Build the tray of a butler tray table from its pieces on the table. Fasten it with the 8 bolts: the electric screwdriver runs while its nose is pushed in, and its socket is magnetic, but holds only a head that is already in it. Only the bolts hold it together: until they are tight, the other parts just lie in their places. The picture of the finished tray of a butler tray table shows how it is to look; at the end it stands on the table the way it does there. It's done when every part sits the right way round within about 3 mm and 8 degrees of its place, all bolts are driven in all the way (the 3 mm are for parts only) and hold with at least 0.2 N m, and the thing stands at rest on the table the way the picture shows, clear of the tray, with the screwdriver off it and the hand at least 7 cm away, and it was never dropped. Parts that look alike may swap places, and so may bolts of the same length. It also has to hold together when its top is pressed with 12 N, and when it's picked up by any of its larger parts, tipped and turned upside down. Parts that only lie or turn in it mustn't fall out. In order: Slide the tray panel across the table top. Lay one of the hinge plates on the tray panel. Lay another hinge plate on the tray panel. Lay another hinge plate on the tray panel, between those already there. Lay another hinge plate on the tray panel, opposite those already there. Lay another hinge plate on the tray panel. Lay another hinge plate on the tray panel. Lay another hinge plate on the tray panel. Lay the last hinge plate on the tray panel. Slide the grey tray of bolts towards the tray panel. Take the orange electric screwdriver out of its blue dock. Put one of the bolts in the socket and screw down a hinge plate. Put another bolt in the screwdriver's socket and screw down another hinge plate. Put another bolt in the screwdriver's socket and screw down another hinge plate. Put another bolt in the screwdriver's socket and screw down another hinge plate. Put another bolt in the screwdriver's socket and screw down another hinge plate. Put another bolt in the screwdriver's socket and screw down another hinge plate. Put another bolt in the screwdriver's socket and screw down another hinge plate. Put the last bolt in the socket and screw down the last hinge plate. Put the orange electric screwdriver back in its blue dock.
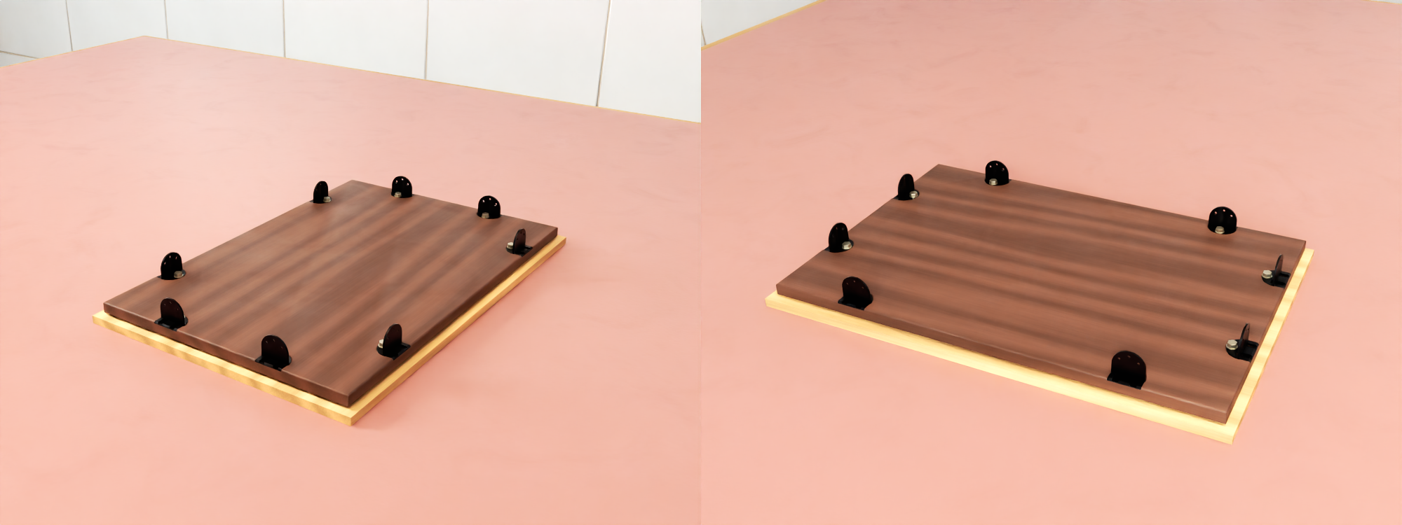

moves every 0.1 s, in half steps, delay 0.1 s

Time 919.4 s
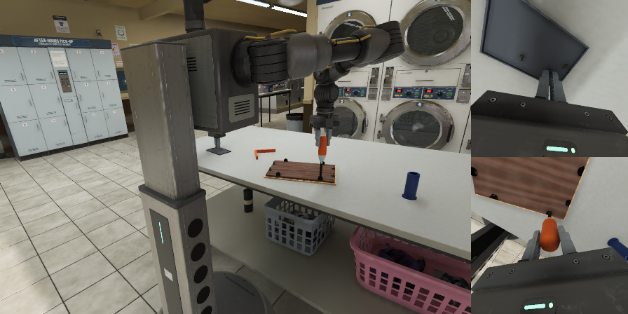C519 R589580508500600500599500515034e612486458 L464622655500600499415500553005e452528597

hold
hold
hold
hold
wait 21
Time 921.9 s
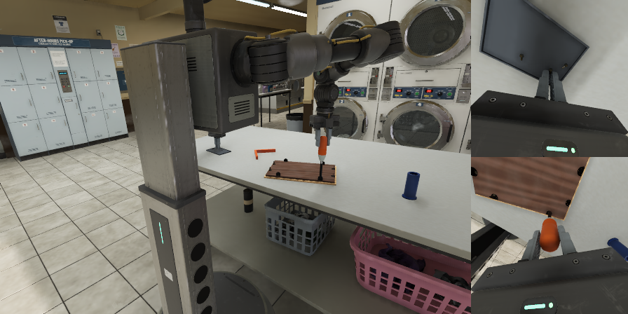C519 R589580508500600500599500515034e612486458 L464622655500600499415500553005e452528597

hold
hold
hold
hold
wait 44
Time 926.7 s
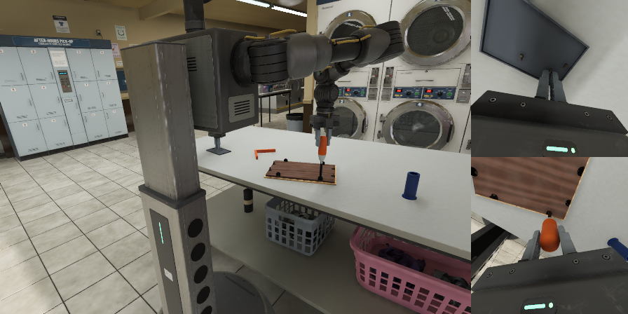C519 R589580508500600500599500515034e612486458 L464622655500600499415500553005e452528597

hold
hold
hold
hold
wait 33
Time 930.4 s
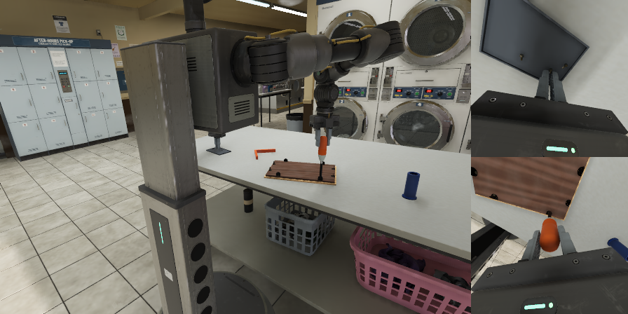C519 R589580508500600500599500515034e612486458 L464622655500600500415500553005e452528597

hold
hold
hold
hold
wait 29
